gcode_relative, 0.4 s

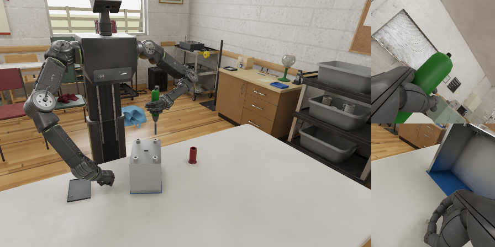R 414 -161 19, -24 0 -97, -3 100 1, 0, tips 15 34 89, 16 45 91, 5 38 53, -9 36 47, -18 35 43. L 401 58 377, 17 -98 11, -95 -19 -24, 0, tips 13 -45 102, 17 -64 105, 4 -38 104, -10 -50 102, -23 -51 91. Base. Camera 1340 -369 791, -74 51 -44, 54 84 5

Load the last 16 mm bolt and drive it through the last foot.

T1 G91 G1 X-0.1 Y0.6 Z5.6 A1.3 B1.4 C-1.5 S0.0
